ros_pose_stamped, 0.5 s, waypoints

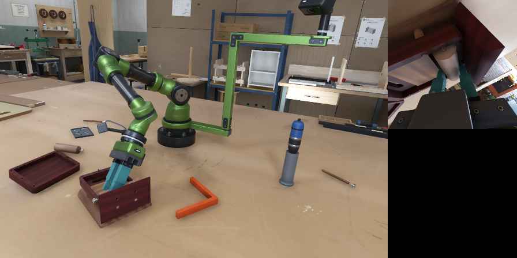R 500 90 66, 64 -2 -77, 37 89 28, 29. Camera 928 512 450, -85 -39 -35, -44 90 5
pose: {position: {x: 0.5002, y: 0.0904, z: 0.0664}, orientation: {x: 0.228, y: 0.912, z: 0.072, w: 0.333}}
gripper: {position: 0.0292}

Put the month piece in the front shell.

pose: {position: {x: 0.5002, y: 0.0904, z: 0.0663}, orientation: {x: 0.227, y: 0.912, z: 0.072, w: 0.332}}
gripper: {position: 0.0442}
